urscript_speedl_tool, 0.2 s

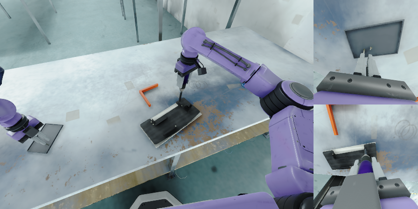R 126 454 492, -1 100 2, 79 0 62, 37. L -512 592 262, 13 99 -6, 42 0 91, 10. Base. Camera 633, 0 78 62, 100 0 0

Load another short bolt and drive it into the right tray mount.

speedl(in_tool([0.000, 0.000, 0.000, 0.00, 0.00, 0.00]), a=5) # right
rq_move(253) # right
speedl(in_tool([-0.004, -0.016, 0.002, -0.02, -0.24, -0.22]), a=5) # left
rq_move(228) # left
set_base([0.000, 0.000, 0.00])
